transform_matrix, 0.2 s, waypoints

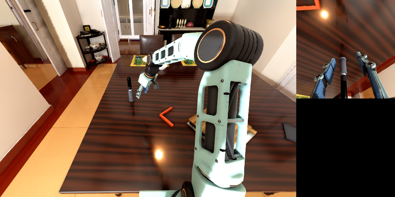R 619 171 205, 26 26 -93, -76 64 -3, 58. Base. Camera 4 134 688, 76 -1 -66, -1 -100 0
matrix: -0.588 -0.764 0.265 0.619 -0.717 0.644 0.265 0.171 -0.373 -0.034 -0.927 0.205; gripper: 0.058
base: 0.000 0.000 0.000

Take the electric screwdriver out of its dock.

matrix: -0.689 -0.639 0.341 0.656 -0.595 0.768 0.236 0.199 -0.413 -0.040 -0.910 0.228
